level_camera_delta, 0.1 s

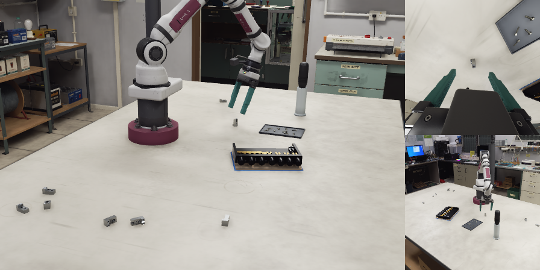R 132 462 1629, -31 94 -15, 42 -1 -91, 80. Camera 532, 0 33 94, 100 -1 0

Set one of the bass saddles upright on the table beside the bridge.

R500512499500500499500
